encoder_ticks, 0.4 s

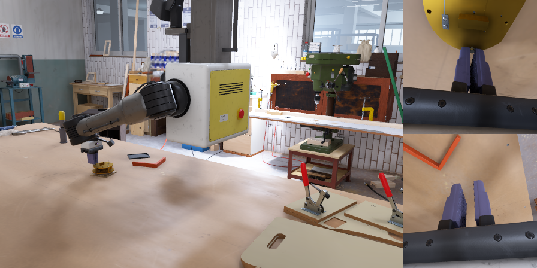R joints 73 58 -64 106 89 -105 66, 489 -331 261, -8 3 -100, -35 -94 0, 14. L joints 68 12 -81 61 70 -84 60, 623 62 60, 0 0 -100, -20 98 0, 5. Torso joints 314. Base. Camera -724 1059 557, 57 -79 -22, -81 -59 1
2876,2709,1324,3251,3059,849,2800,14,2825,2188,1131,2747,2839,1094,2731,5,314,0,0,2048

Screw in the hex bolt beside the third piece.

2873,2710,1323,3252,3057,852,2800,14,2845,2178,1083,2747,2871,1121,2189,5,317,0,0,2048
